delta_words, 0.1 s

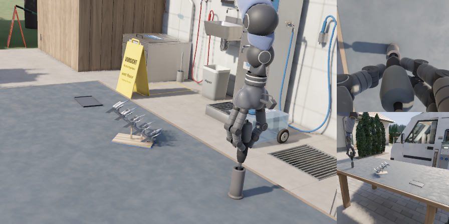R 266 476 1176, -3 100 -2, -86 -3 -50, 19, tips 0 -22 176, 15 21 178, -15 19 178. Base. Camera 657, 3 32 95, 100 -8 0

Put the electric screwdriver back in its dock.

R left 1 down 17 tipaway 0 close 15t500520492i500483494m500485494 B500500500
